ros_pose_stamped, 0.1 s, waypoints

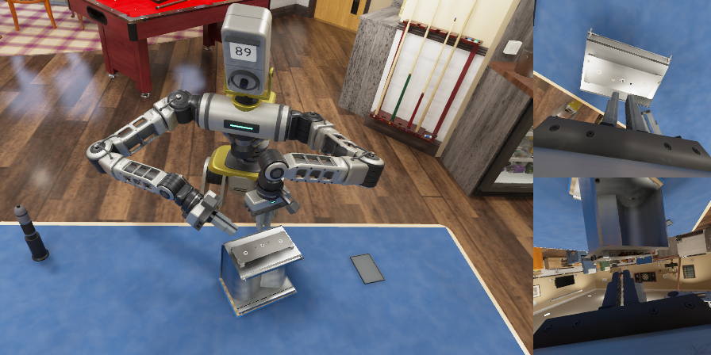R 435 45 990, 23 89 -38, -97 22 -7, 6. L 432 129 1028, 1 -1 -100, 62 -78 1, 13. Base. Camera 1120 155 1759, -77 -4 -63, -14 98 11
right_pose: {position: {x: 0.4355, y: 0.0452, z: 0.9900}, orientation: {x: -0.534, y: 0.637, z: 0.324, w: 0.451}}
right_gripper: {position: 0.0060}
left_pose: {position: {x: 0.4319, y: 0.1294, z: 1.0280}, orientation: {x: 0.944, y: 0.330, z: 0.002, w: 0.005}}
left_gripper: {position: 0.0132}
base: {forward: 0.0000, left: 0.0000, turn_left: 0.000}

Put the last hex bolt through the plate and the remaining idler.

right_pose: {position: {x: 0.4343, y: 0.0567, z: 0.9827}, orientation: {x: -0.494, y: 0.643, z: 0.355, w: 0.465}}
right_gripper: {position: 0.0001}
left_pose: {position: {x: 0.4320, y: 0.1295, z: 1.0280}, orientation: {x: 0.945, y: 0.328, z: 0.002, w: 0.005}}
base: {forward: -0.0003, left: -0.0001, turn_left: 0.000}
